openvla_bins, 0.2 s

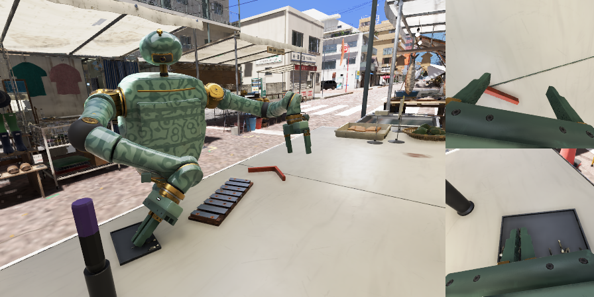R -211 229 573, -53 78 -33, -67 -15 73, 6. L 323 9 974, 17 98 8, 38 1 -93, 105. Base. Camera 374, -5 -97 -25

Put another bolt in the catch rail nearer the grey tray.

129 119 129 132 128 126 0 128 128 128 128 128 128 242 128 128 128
